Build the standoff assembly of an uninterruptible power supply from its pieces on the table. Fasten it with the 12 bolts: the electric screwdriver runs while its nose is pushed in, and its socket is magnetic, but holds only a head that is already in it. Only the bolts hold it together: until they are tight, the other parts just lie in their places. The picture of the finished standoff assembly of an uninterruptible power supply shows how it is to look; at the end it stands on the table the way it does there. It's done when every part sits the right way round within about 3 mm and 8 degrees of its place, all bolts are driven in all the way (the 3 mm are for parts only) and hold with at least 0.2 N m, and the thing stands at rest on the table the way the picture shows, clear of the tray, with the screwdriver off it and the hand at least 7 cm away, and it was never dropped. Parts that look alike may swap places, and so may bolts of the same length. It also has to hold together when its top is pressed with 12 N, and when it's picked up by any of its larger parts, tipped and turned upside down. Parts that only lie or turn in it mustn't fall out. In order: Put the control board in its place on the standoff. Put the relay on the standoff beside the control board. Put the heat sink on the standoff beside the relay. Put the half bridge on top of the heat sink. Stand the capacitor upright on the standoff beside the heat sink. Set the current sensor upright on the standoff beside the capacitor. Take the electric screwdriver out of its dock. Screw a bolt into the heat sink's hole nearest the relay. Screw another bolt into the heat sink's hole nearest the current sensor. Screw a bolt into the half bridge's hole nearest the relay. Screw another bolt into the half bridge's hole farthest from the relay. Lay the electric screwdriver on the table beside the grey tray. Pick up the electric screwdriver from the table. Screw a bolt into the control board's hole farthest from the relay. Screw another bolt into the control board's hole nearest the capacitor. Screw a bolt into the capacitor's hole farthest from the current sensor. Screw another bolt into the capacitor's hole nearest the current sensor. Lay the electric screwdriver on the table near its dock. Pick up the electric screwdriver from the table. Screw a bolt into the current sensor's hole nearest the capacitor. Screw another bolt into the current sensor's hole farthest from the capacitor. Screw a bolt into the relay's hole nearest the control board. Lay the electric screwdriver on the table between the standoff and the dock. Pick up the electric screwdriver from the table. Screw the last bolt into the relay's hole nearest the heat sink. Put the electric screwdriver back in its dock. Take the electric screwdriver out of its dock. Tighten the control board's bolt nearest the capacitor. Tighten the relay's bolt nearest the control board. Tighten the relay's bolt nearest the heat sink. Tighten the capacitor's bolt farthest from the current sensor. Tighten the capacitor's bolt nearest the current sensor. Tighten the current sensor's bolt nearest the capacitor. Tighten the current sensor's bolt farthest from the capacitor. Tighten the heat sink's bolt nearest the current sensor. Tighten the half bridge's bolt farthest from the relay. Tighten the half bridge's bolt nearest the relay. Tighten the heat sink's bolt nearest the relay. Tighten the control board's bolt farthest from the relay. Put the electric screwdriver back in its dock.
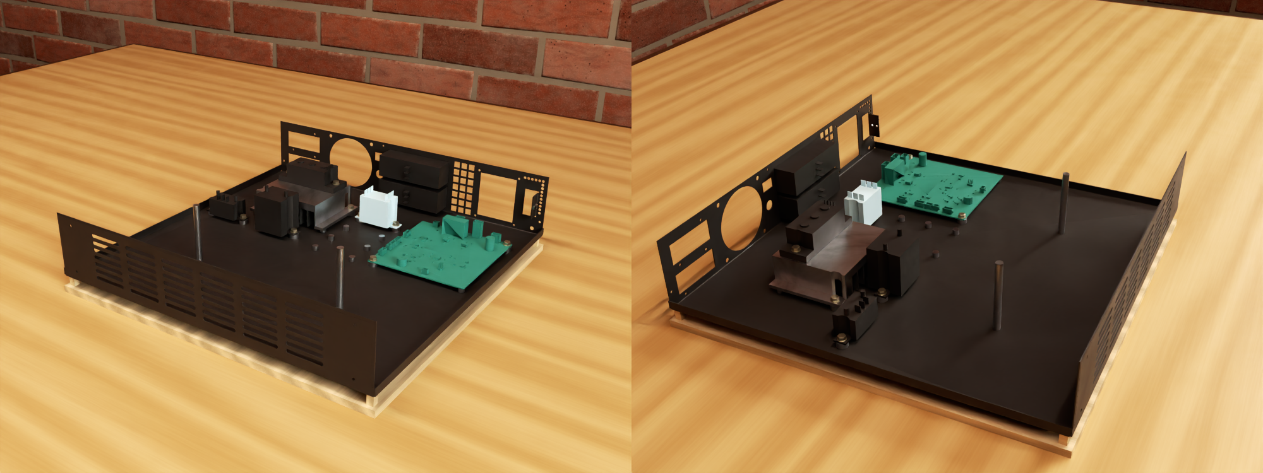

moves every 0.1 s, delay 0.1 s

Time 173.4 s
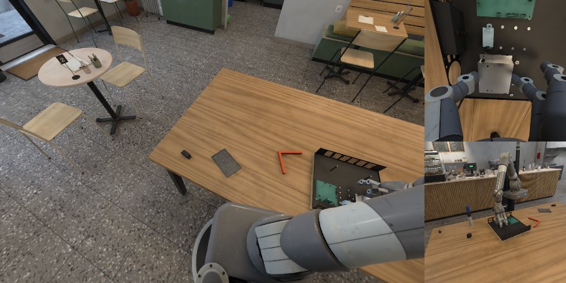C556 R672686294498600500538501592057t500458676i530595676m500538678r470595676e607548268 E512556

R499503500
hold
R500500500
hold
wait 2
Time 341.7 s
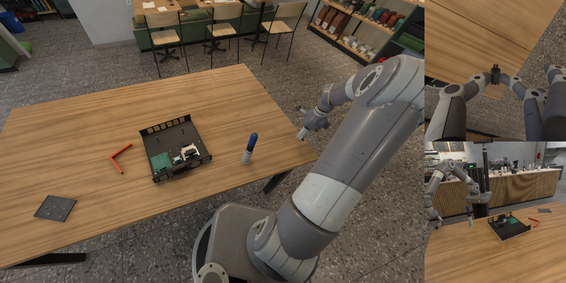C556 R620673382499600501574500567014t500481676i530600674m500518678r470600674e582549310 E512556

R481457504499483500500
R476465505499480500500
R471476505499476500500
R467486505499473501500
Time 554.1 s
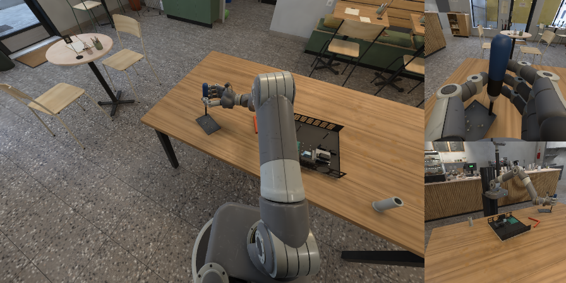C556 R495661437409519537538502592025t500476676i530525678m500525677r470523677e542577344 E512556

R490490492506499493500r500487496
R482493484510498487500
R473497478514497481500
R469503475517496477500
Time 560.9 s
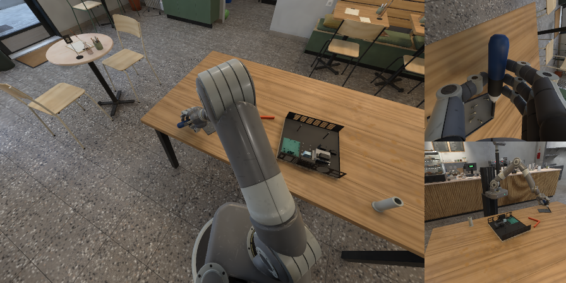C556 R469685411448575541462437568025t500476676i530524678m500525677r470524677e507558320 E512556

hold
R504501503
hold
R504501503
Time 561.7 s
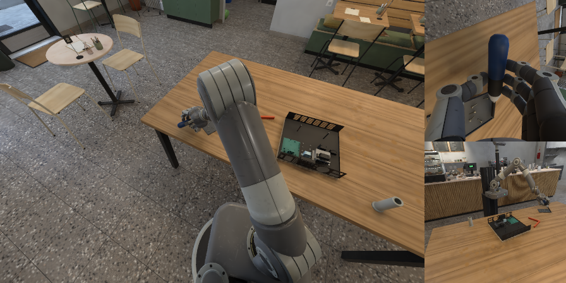C556 R470685412448575541462437568025t500476676i530524678m500525677r470524677e508558321 E512556

R501497500
R501495499
R501494498
R500493497
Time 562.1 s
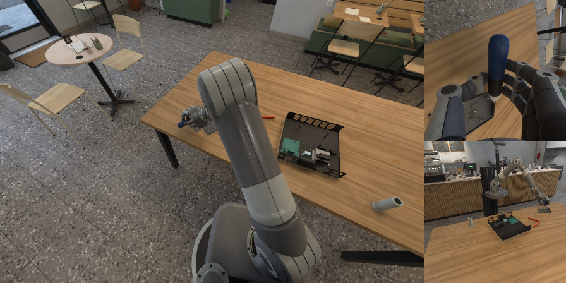C556 R470683411448575540463437569025t500476676i530524678m500525677r470524678e508557319 E512556

R499493497
R501492496
R504491495
R508490492
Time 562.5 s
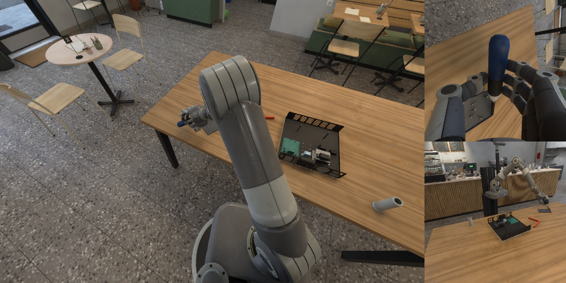C556 R470681410448575540463438569025t500476676i530524678m500525677r470524678e509555318 E512556

R511491488
R512493486
R510493488
R506496492
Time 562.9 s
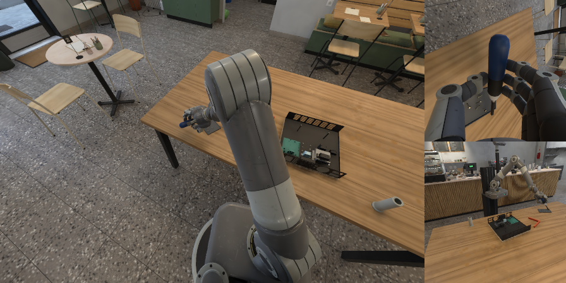C556 R474678405448575540463437569025t500476676i530524678m500525677r470524678e512550315 E512556

R502498497500499500500
hold
hold
hold
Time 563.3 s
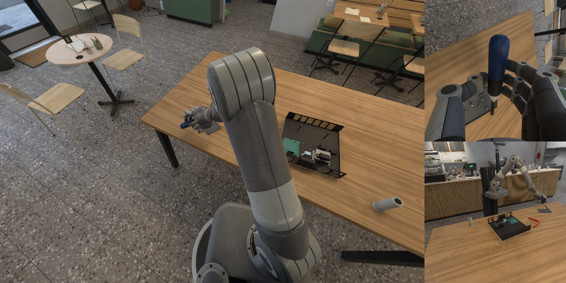C556 R475677404447575540463437568025t500476676i530524678m500525677r470524678e513549314 E512556

hold
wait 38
R501498499
R505495499500501501500
R511492499500502502500
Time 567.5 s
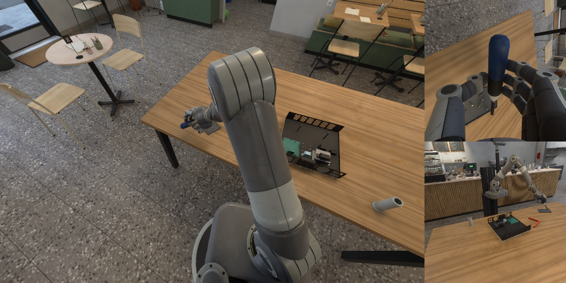C556 R476676403447575540463437569025t500476676i530524678m500525677r470524678e513549313 E512556

R521490499500503503500
R531489498499504504500
R542488496499506505500
R549488495498507507500
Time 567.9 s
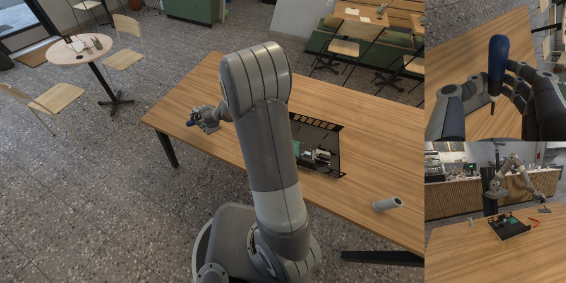C556 R486673403446573542470436571025t500476676i530524678m500525677r470524678e518546312 E512556

R551489495498507507500e522494501
R551490497498506507500
R550491497498506507500
R551492496498507508500
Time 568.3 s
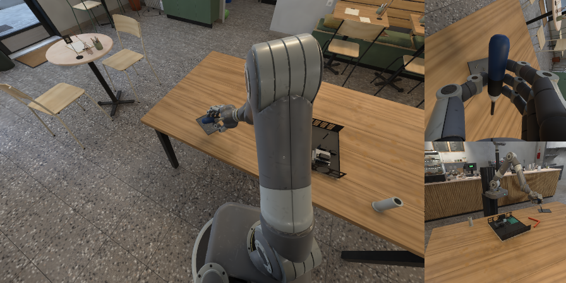C556 R508668401443568546484436575025t500476676i530524678m500525677r470524678e528543312 E512556

R551490495498507508500
R551489493498506508500
R550489492498506508500
R550490491498507509500e522502503
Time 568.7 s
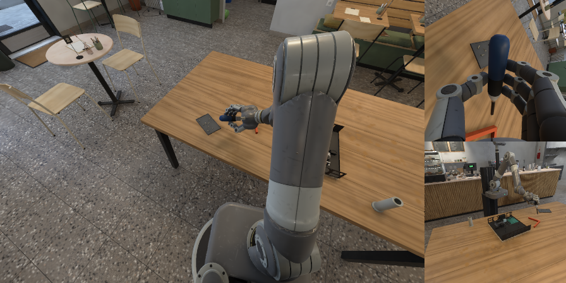C556 R530664398440562551500437578025t500476676i530524678m500525677r470524678e539542313 E512556

R549490490497507509500
R549490489497506509500
R550489490498506509500
R550489490497506509500
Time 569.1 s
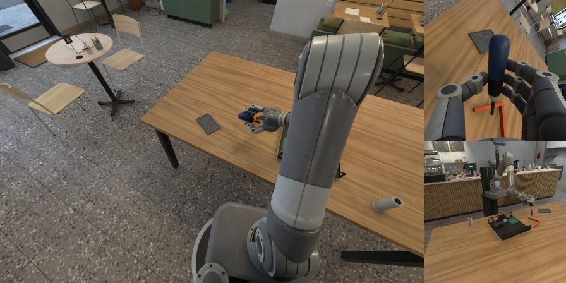C556 R555659393437555556519441579025t500476676i530524678m500525677r470524678e552543314 E512556

R550489489497506509500
R550488488497506510500
R549488486497506510500e527508502
R548488484497506510500
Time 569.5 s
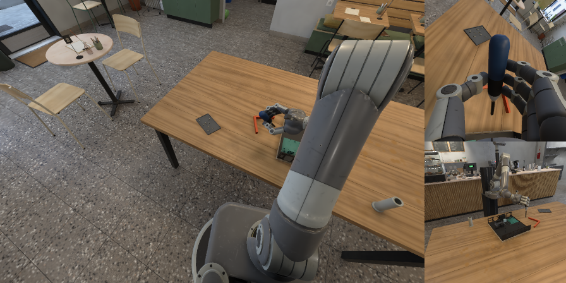C556 R574654388435549559532448579025t500476676i530524678m500525677r470524678e562545314 E512556

R546489484497505510500
R546490484498505510500
R547490483497505510500
R548489482497505511500e532513497
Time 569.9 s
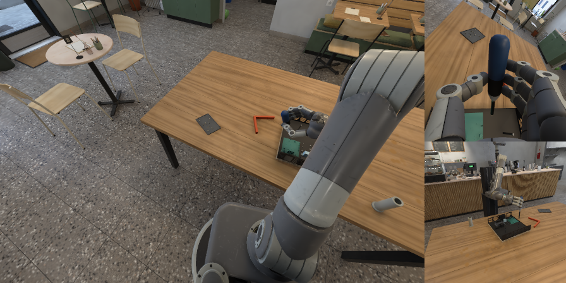C556 R597649379433541562548459578025t500476676i530524677m500525677r470524678e578549313 E512556

R548490481497505511500
R546491481497504510500
R545490478497504510500
R544490475497504511500
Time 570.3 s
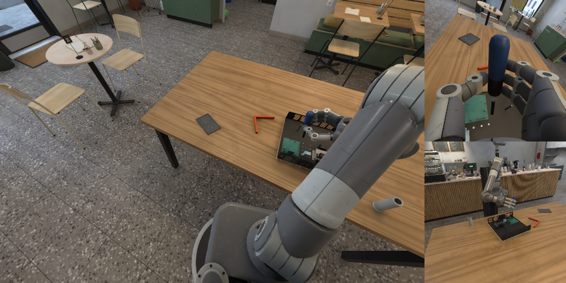C556 R618645370432533565559472576025t500476676i530524677m500525677r470524678e593555310 E512556

R544489473497504511500e532514485
R544488473497504511500
R542488473497504511500
R541489473497503510500
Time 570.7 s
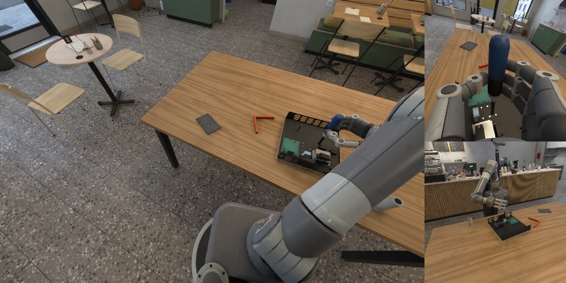C556 R635640360431526567566484574025t500476676i530524677m500525677r470524678e603560304 E512556

R538492475497503510500
R533497479498502509500
R525504484499502507500
R516510489499501504500e517514486
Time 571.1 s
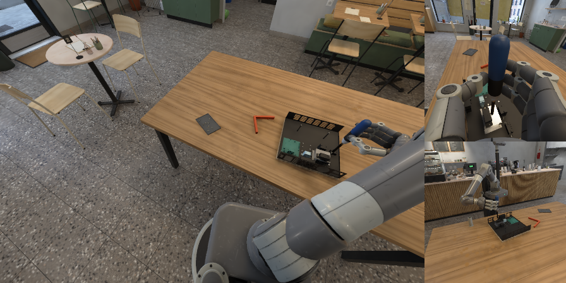C556 R651639349430519569570498571025t500476676i530524677m500525677r470524678e618569292 E512556

R507513495500501502500
R502513498500501501500
R500510500
R500505500
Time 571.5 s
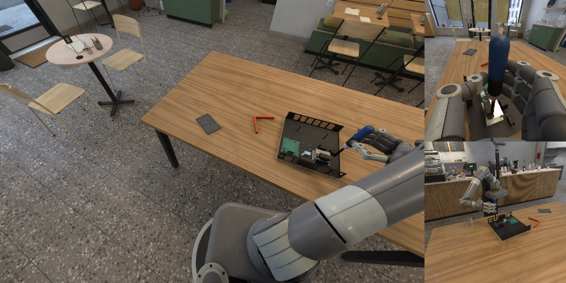C556 R654644347430517570571500571025t500476676i530524677m500525677r470524678e622573290 E512556

R499502499
hold
hold
hold
hold
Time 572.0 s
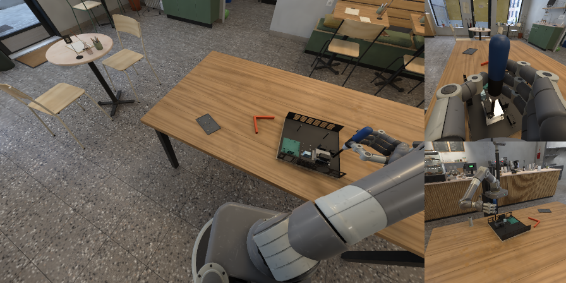C556 R653645347430518570571500571025t500476676i530524677m500525677r470524678e622573291 E512556

Ri500487495
hold
hold
Ri500488496m500488496
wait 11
R500500500
R498501499
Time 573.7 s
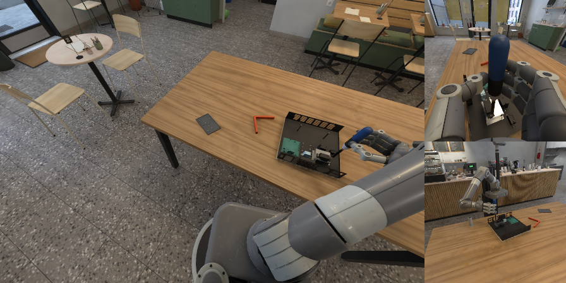C556 R653645347430518570571500571025t500476676i530524677m500524677r470524678e622573291 E512556

R497502499
R498502499
R499503500
R499503500
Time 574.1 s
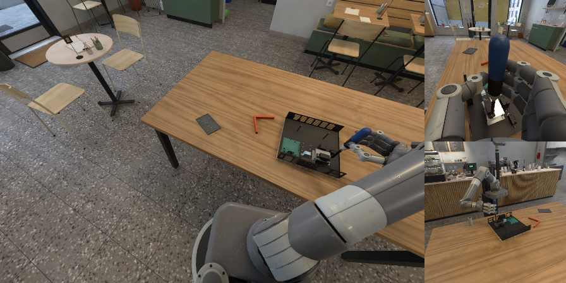C556 R653646347430518570571500571025t500476676i530524677m500524677r470524678e622573291 E512556

R499502500
R500501499
R500501499
hold
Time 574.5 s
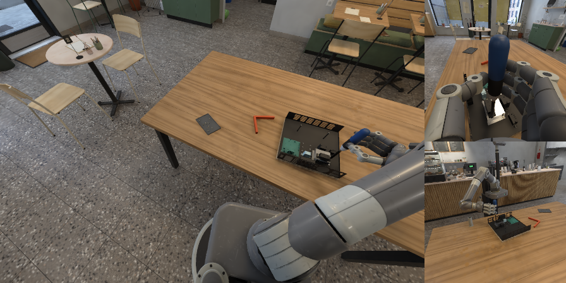C556 R653647347430518570571500571025t500476676i530524677m500524677r470524678e622574291 E512556

hold
hold
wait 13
R500500500
R500501500
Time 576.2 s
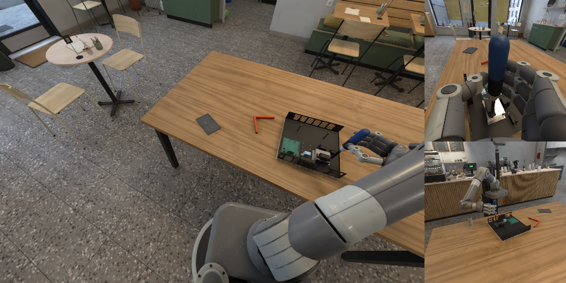C556 R653648347430518570571500571025t500476676i530524677m500524677r470524678e622574291 E512556

R500502499
R499502499
R499502500
hold
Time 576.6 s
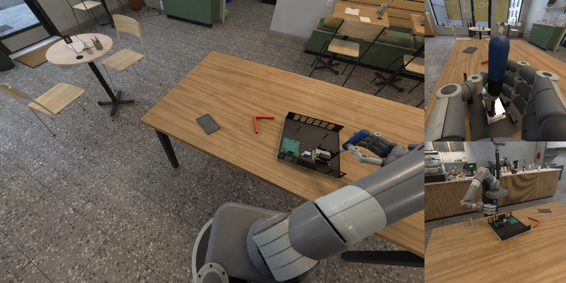C556 R652649347430518570571500571025t500476676i530524677m500524677r470524678e623574291 E512556

R500501500
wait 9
Ri500489496
hold
hold
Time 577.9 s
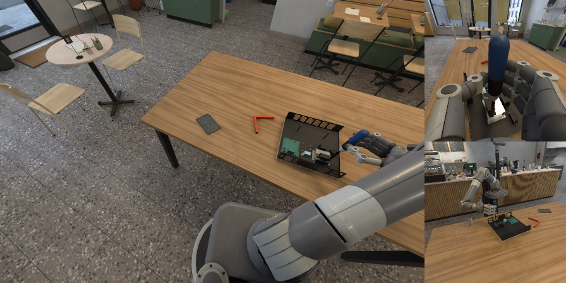C556 R653649347430518570571500571025t500476676i530524677m500525677r470524678e623575291 E512556

hold
hold
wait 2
R500501500
R500502500
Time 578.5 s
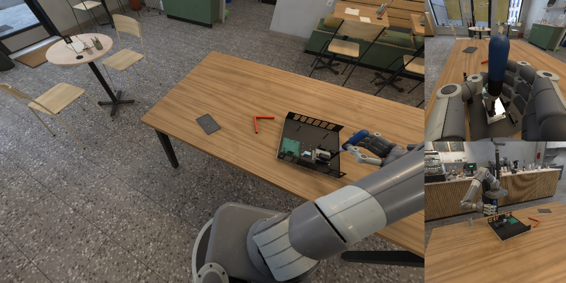C556 R653649347430518570571500571025t500476676i530524677m500525677r470524678e623575291 E512556

R500503499
hold
R500503500
hold
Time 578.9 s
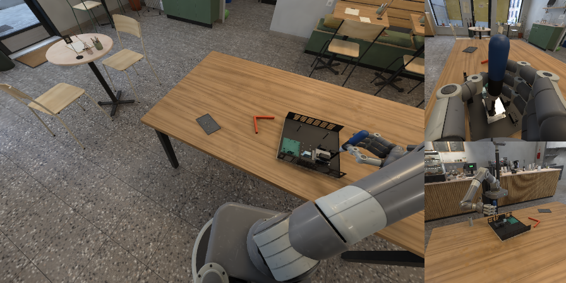C556 R653650347430517570571499571025t500476676i530524677m500525677r470524678e623575291 E512556

hold
hold
R500503500
hold
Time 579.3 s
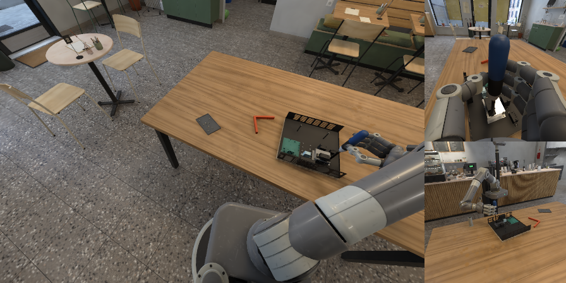C556 R653650347430517570571499571025t500476676i530524677m500525677r470524678e623575291 E512556

hold
hold
R500503500
hold
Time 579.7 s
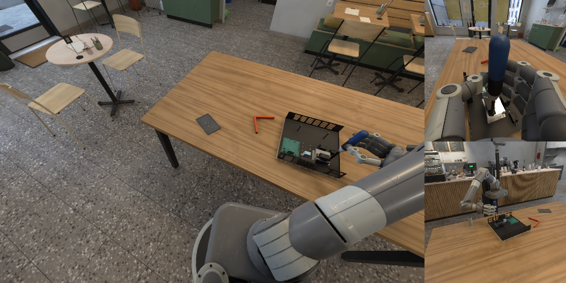C556 R653650347430517570571499571025t500476675i530524677m500525677r470524678e623576291 E512556

R500503499
hold
hold
R500502500
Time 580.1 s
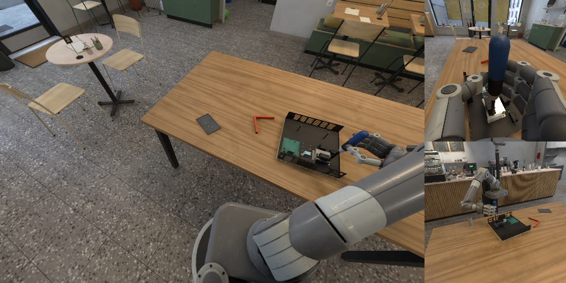C556 R653650347430517570571499571025t500476675i530524677m500525677r470524678e624576291 E512556

R499500500
R499498500
Rr500485495
hold
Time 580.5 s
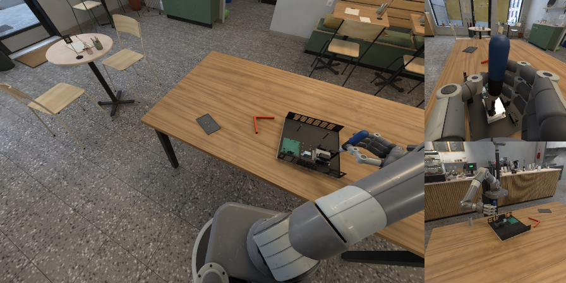C556 R653649347430518570571500571025t500476675i530524677m500525677r470524678e623575291 E512556

hold
hold
hold
hold
hold
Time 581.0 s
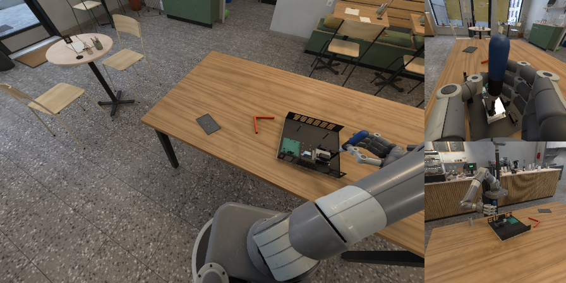C556 R653650347430518570571500571025t500476675i530524677m500525677r470524678e623575291 E512556

Ri500489497
hold
hold
hold
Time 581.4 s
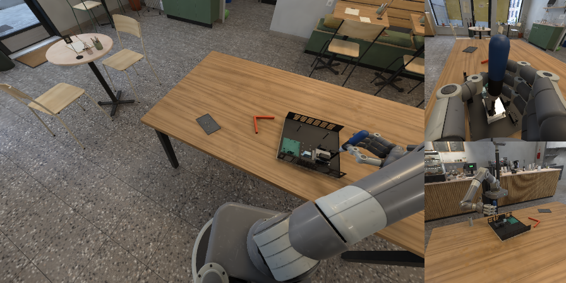C556 R653650347430518570571499571025t500476675i530524677m500525677r470524678e623575291 E512556

hold
hold
hold
hold
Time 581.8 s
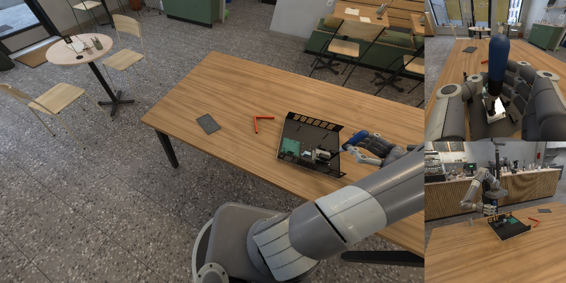C556 R653650347430517570571499571025t500476675i530524677m500525677r470524678e623575291 E512556

hold
hold
hold
hold
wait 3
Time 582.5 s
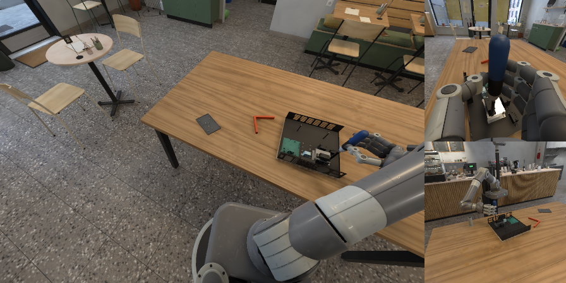C556 R653650347430517570571499571025t500476675i530524677m500525677r470524678e623575291 E512556

hold
hold
hold
hold
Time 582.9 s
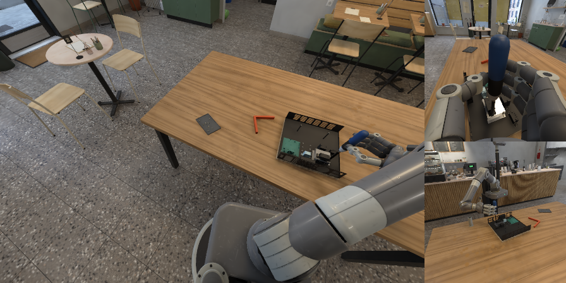C556 R653650347430517570571499571025t500476675i530524677m500525677r470524678e623575291 E512556

hold
hold
hold
hold
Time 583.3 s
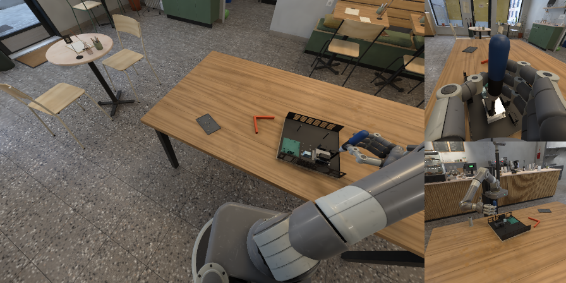C556 R653650347430517570571499571025t500476675i530524677m500525677r470524678e623575291 E512556

hold
hold
hold
hold
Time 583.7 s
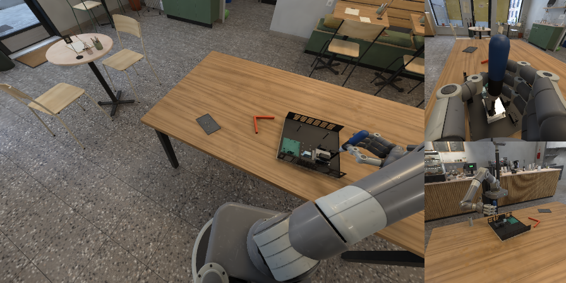C556 R653650347430517570571499571025t500476675i530524677m500525677r470524678e623575291 E512556

hold
hold
hold
hold
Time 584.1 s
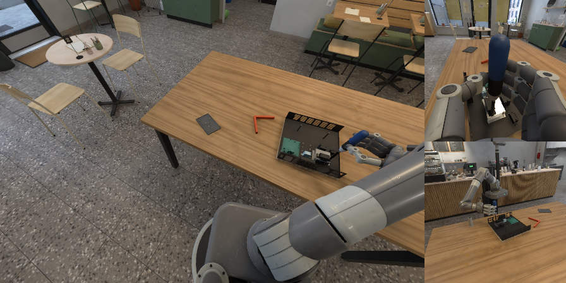C556 R653650347430517570571499571025t500476675i530524677m500525677r470524678e623575291 E512556

hold
hold
hold
hold
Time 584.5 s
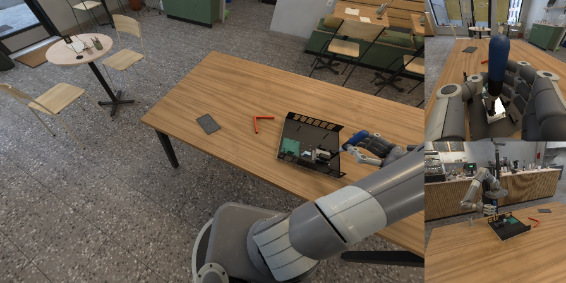C556 R653650347430518570571499571025t500476675i530524677m500525677r470524678e623575291 E512556

hold
hold
hold
hold
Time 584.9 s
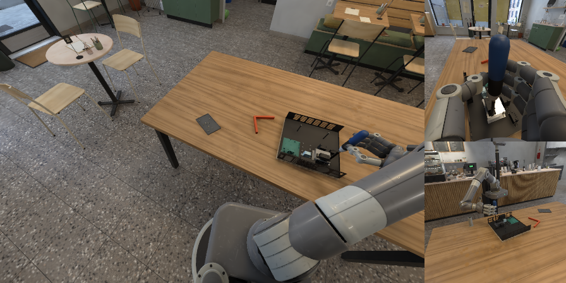C556 R653650347430517570571499571025t500476675i530524677m500525677r470524678e623575291 E512556

hold
hold
hold
hold
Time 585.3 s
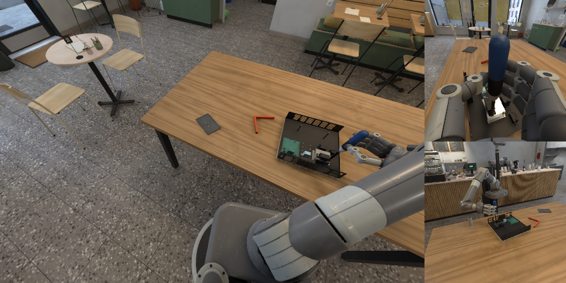C556 R653650347430517570571499571025t500476675i530524677m500525677r470524678e623575291 E512556

hold
R500500500
R500499500
R500496501
R500493500
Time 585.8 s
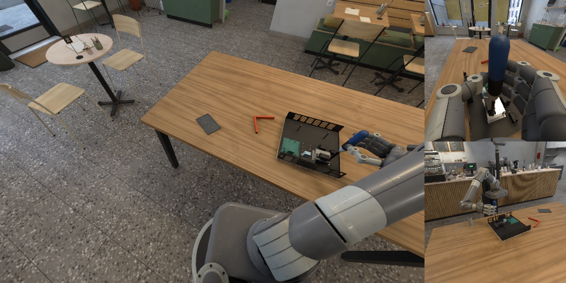C556 R653649346430518570571500571025t500476675i530524677m500525677r470524678e623575291 E512556

R500489500
R501483500
R501477500
R501472500e492486498
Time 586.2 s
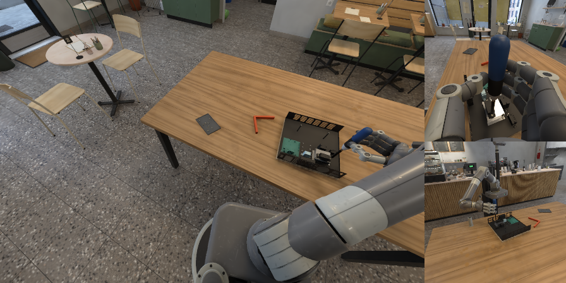C556 R653644347430518570571500571025t500476675i530524677m500525677r470524678e622573290 E512556

R499468501
R494470504500499500500
R488476509e489483494
R480485515500499500500
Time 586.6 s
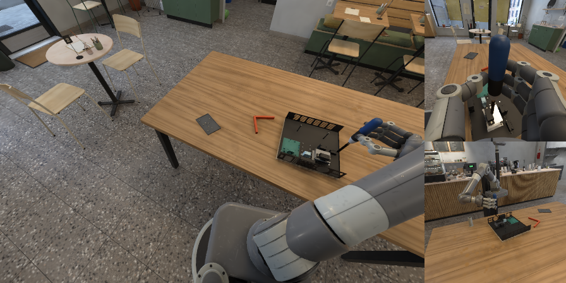C556 R650630349430518569570500571025t500476675i530524677m500525677r470524678e616563288 E512556

R472493520500498500500
R464501526500498500500
R461507528500498500500
R460508529500497499500
